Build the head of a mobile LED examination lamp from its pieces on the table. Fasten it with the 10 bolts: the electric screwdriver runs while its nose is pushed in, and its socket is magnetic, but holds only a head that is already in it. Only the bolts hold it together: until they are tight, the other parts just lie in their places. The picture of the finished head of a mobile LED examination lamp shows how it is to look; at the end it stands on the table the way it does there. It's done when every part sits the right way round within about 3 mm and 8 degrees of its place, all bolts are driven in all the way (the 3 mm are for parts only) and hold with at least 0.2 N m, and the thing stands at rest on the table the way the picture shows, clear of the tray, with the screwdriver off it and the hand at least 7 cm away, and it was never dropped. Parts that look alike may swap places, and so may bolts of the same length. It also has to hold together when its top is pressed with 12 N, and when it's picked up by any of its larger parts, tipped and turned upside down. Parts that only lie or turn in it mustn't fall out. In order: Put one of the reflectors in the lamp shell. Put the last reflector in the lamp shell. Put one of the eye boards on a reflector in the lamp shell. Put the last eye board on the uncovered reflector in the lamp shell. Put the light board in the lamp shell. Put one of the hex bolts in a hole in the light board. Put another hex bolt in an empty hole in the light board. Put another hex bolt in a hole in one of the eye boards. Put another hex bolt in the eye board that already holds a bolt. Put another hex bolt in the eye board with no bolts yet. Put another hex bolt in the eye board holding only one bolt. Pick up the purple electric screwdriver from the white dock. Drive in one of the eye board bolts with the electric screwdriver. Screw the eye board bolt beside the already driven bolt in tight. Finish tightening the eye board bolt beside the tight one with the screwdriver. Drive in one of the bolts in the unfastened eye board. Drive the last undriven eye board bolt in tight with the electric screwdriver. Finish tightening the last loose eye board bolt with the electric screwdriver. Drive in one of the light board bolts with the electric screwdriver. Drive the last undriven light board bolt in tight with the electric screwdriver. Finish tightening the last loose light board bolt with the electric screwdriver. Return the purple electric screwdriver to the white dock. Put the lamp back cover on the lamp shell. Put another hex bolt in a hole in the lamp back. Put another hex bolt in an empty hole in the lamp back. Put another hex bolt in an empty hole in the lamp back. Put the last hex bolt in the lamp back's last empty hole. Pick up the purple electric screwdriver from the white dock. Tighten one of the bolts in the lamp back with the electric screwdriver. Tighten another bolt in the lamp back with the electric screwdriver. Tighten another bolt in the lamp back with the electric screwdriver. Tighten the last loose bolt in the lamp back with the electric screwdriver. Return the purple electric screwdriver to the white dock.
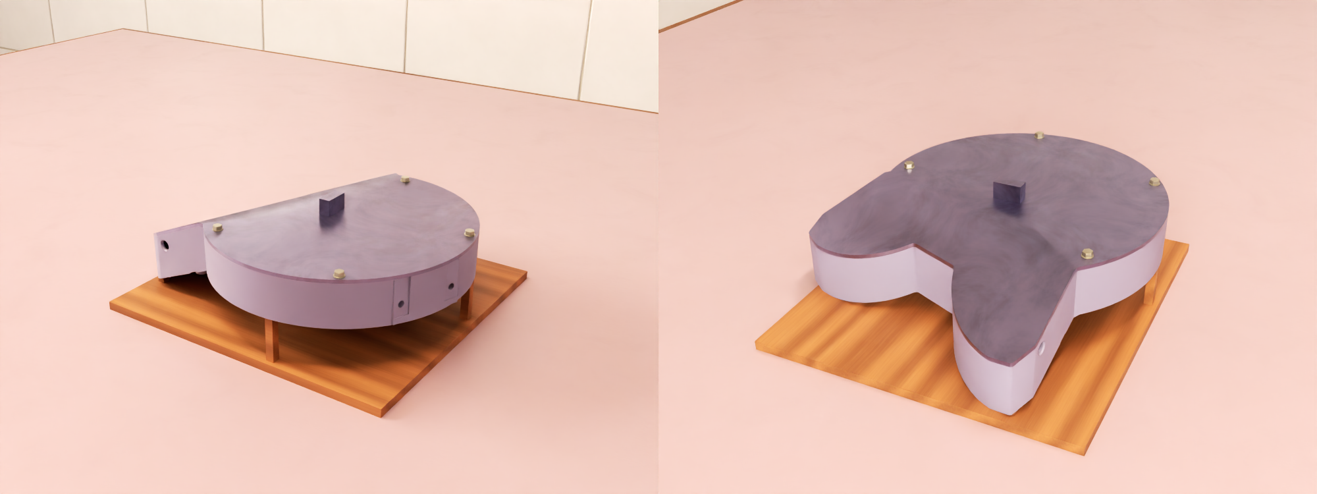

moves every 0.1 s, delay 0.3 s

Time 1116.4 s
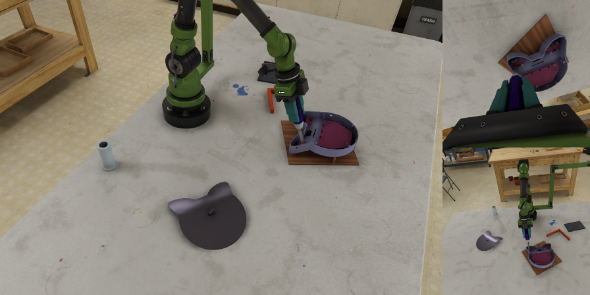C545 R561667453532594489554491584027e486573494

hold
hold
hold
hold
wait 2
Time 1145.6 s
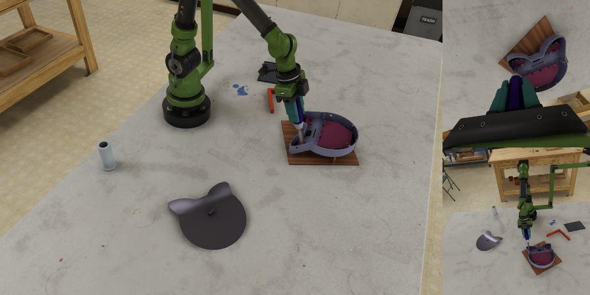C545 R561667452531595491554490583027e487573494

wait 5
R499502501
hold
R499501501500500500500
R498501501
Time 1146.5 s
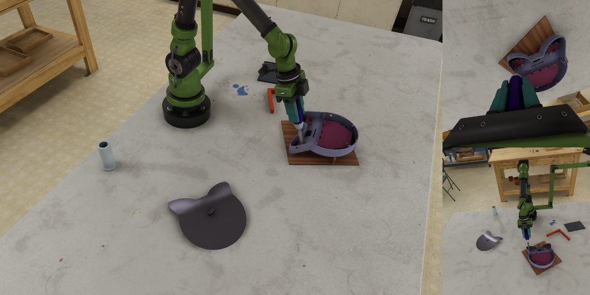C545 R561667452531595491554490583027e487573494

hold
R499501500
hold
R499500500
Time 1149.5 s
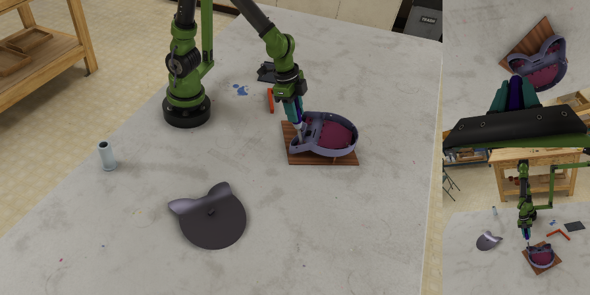C545 R560667452532594491554490583027e486573494

hold
hold
hold
hold
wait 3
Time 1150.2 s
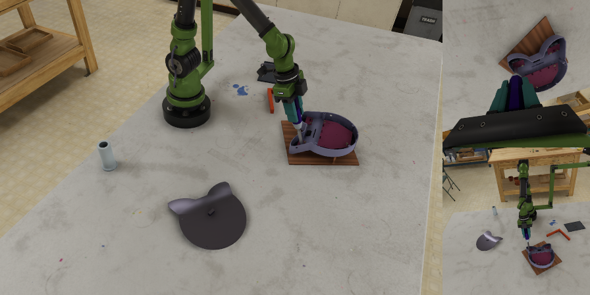C545 R560667452532594491554490583027e486573494

hold
hold
hold
hold
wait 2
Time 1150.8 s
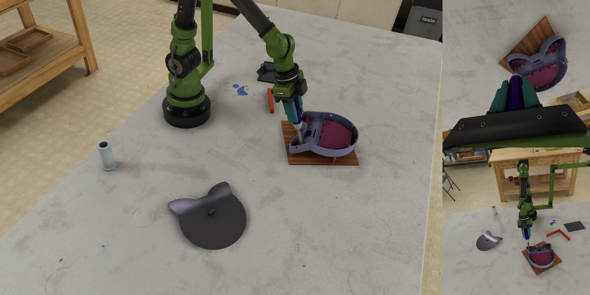C545 R560667452532594491554490583027e486573494

hold
hold
hold
hold
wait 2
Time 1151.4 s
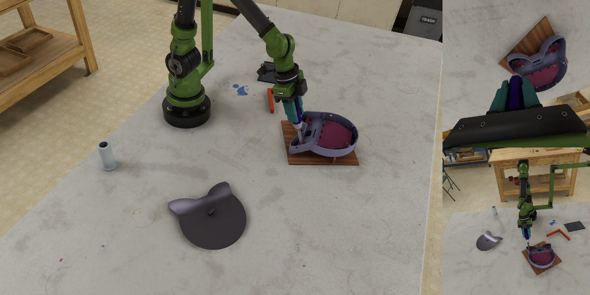C545 R560667452532594491554490583027e486573494

hold
hold
hold
hold
hold
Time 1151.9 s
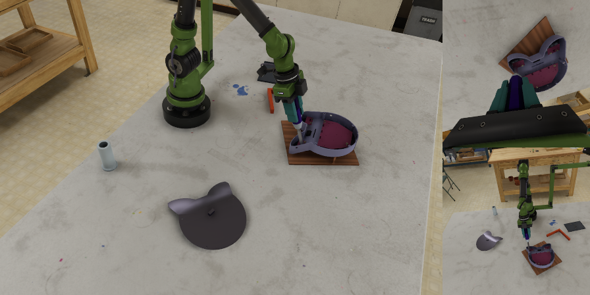C545 R560667452532594491554490583027e486573494

hold
hold
hold
hold
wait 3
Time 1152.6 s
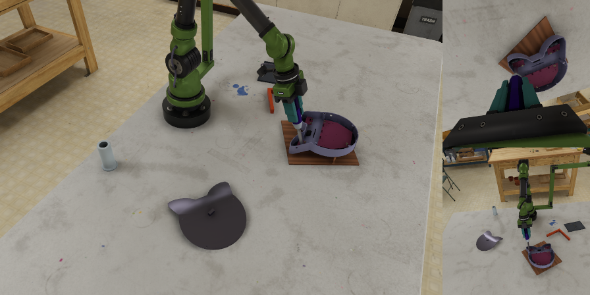C545 R560667452532594491554490583027e486573494

hold
hold
hold
hold
hold
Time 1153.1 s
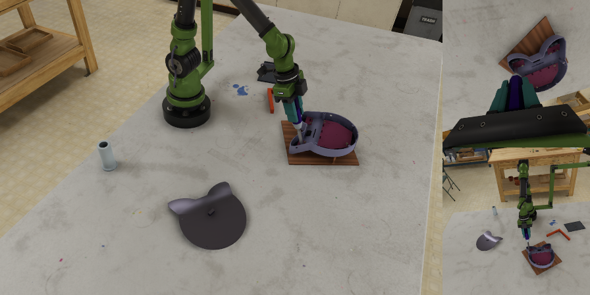C545 R560667452532594491554490583027e486573494

hold
hold
hold
hold
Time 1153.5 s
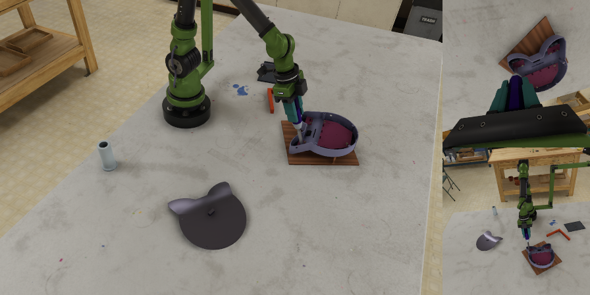C545 R560667452532594491554490583027e486573494

hold
hold
hold
hold
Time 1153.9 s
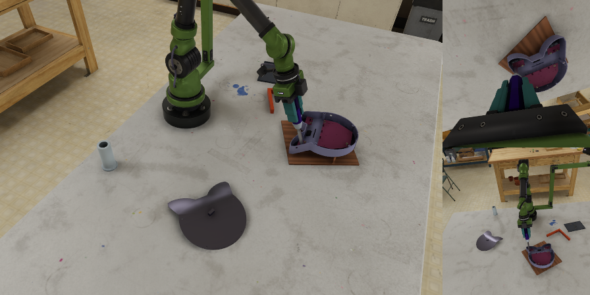C545 R560667452532594491554490583027e486573494

hold
hold
hold
hold
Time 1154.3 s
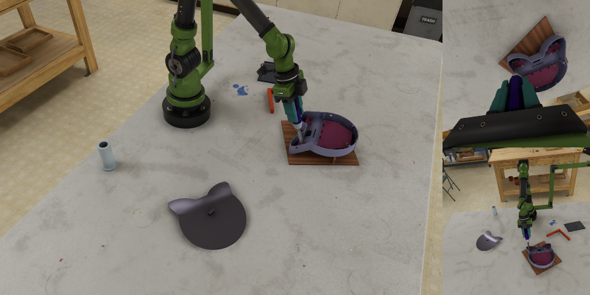C545 R560667452532594491554490583027e486573494

hold
hold
hold
hold
hold
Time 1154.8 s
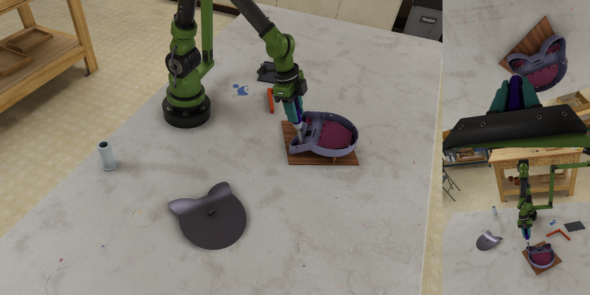C545 R560667452532594491554490583027e486573494

hold
hold
hold
hold
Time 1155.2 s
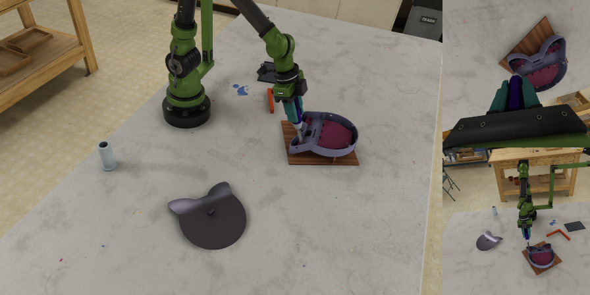C545 R560667452532594491554490583027e486573494

hold
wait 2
R500501500
R501503499
hold
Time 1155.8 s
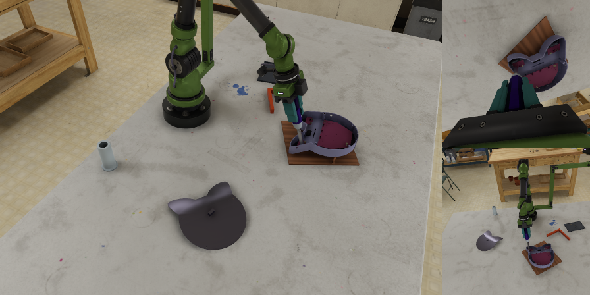C545 R560667452532594491554490583027e486573494

R501503500
R501503500
hold
hold
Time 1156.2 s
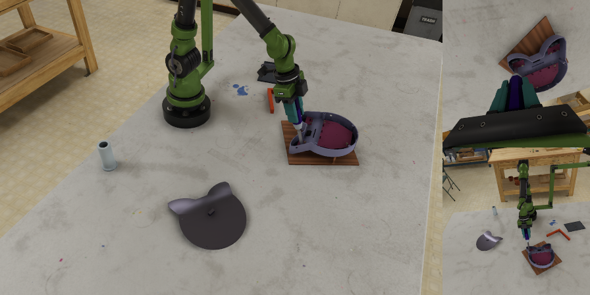C545 R560668452531595491554490583027e487573494

hold
R500500500
R500499500
hold
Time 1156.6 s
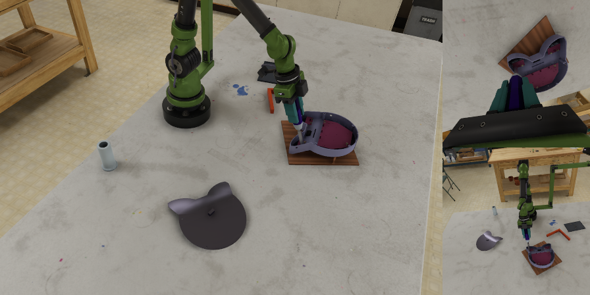C545 R561668452531595491554490583027e487573494

hold
hold
hold
hold
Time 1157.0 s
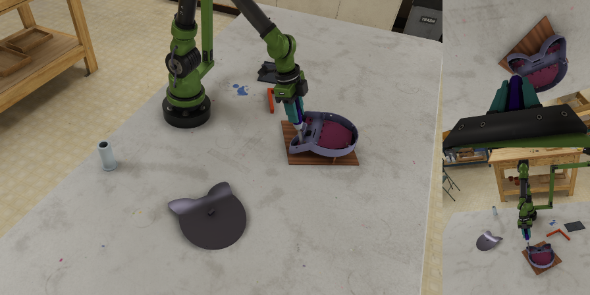C545 R561668452531595491554490583027e487573494

hold
hold
hold
hold
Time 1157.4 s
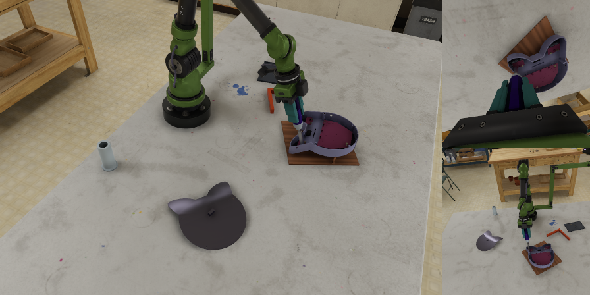C545 R561668452531595491554490583027e487573494

hold
hold
hold
hold
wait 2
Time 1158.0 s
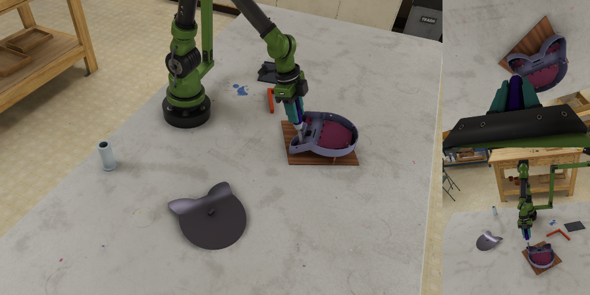C545 R561668452531595491554490583027e487573494

hold
hold
hold
hold
hold
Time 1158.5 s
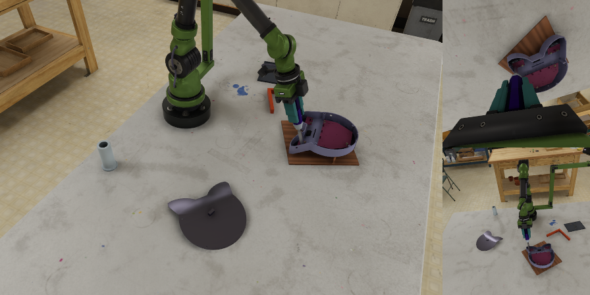C545 R561668452531595491554490583027e487573494

hold
hold
hold
hold
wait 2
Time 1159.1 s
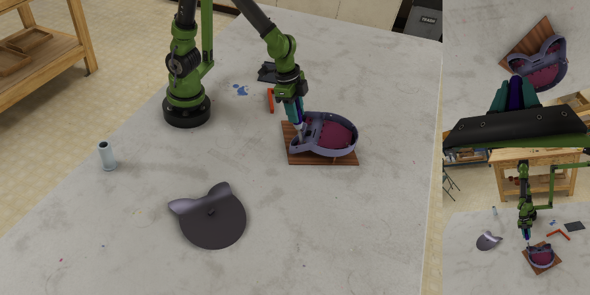C545 R561668452531595491554490583027e487573494

hold
hold
hold
hold
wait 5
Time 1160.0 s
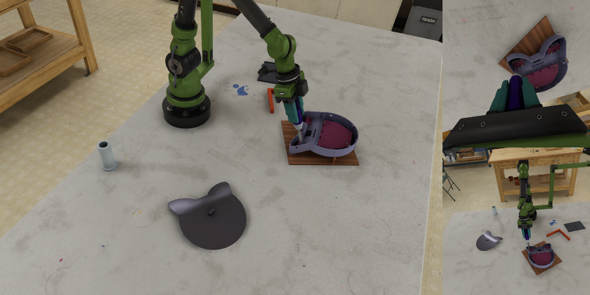C545 R561668452531595491554490583027e487573494

hold
hold
hold
hold
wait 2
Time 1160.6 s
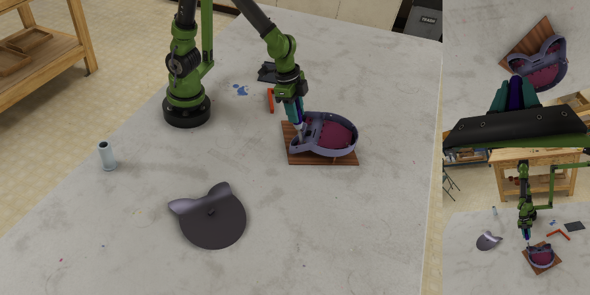C545 R561668452531595491554490583027e487573494

hold
hold
hold
hold
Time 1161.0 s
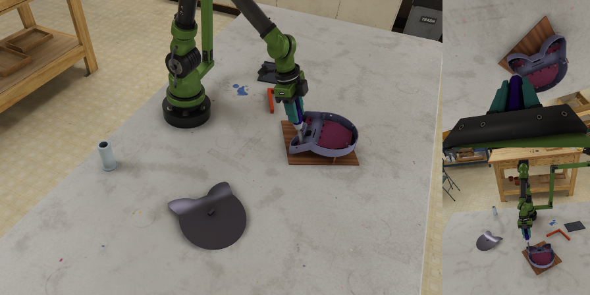C545 R561668452531595491554490583027e487573494

hold
hold
hold
hold
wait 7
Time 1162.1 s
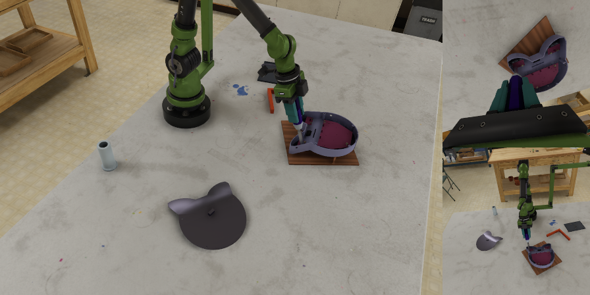C545 R561668452531595491554490583027e487573494

hold
hold
hold
hold
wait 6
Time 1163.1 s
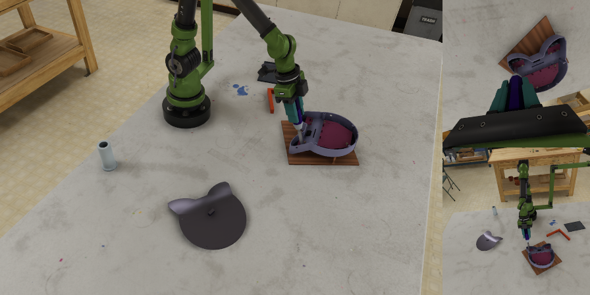C545 R561668452531595491554490583027e487573494

hold
hold
hold
hold
hold
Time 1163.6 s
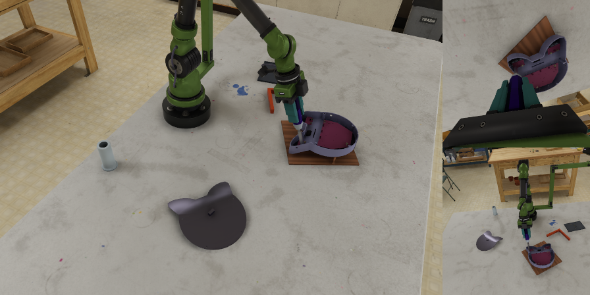C545 R561668452531595491554490583027e487573494

hold
hold
hold
hold
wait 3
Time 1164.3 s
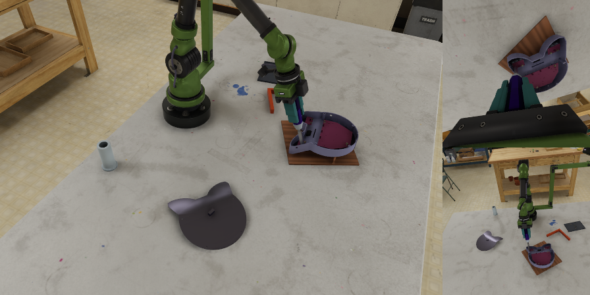C545 R561668452531595491554490583027e487573494

hold
hold
hold
hold
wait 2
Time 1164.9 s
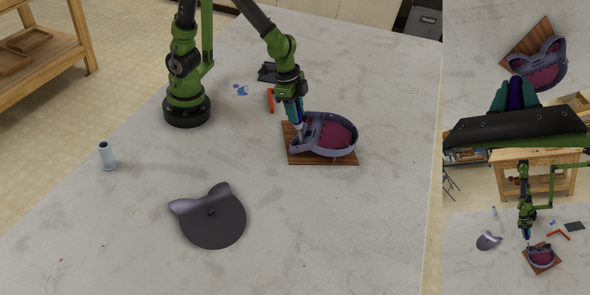C545 R561668452531595491554490583027e487573494

R500499500500500501500
R503499499501500503500
R507498498501500506500
R509497497502500508500
R510497497502500509500
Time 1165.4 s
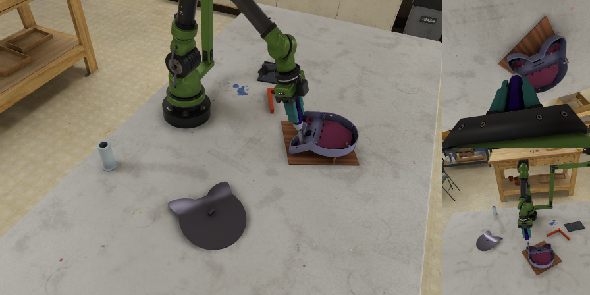C545 R561668452530595491554490583027e487573494

R510498498502500509500
R510498498502500509500
R511499497503500509500
R510499497503500509500
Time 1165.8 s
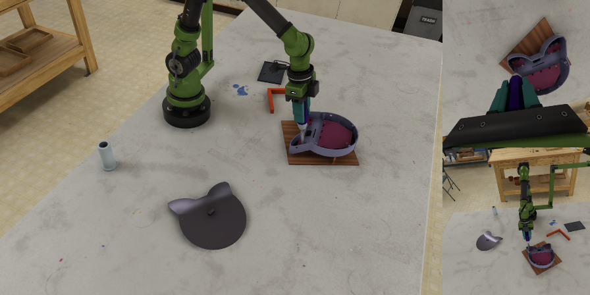C545 R565667451517598495555495583027e494575490

R508500498502500507500
R505500499501500504500
hold
hold
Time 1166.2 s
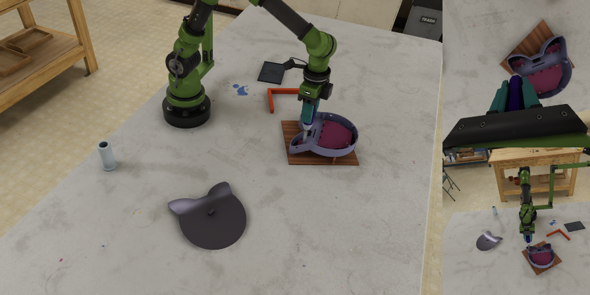C545 R569666450503600499556499583027e503579486

hold
hold
hold
hold
hold
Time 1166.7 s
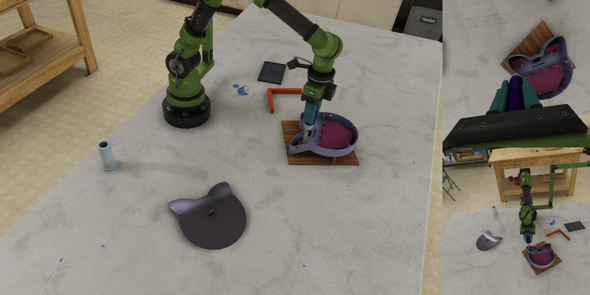C545 R570666450501600500556500583027e506580485

hold
hold
hold
hold
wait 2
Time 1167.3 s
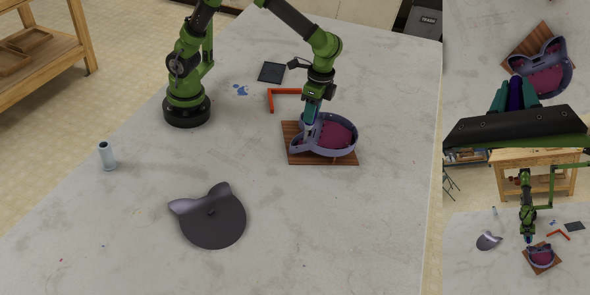C545 R570666450501600500556500583027e506580485

hold
hold
hold
hold
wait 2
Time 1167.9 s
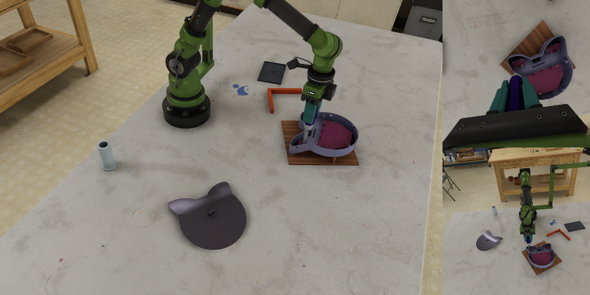C545 R570666450501600500556500583027e506580485

hold
hold
hold
hold
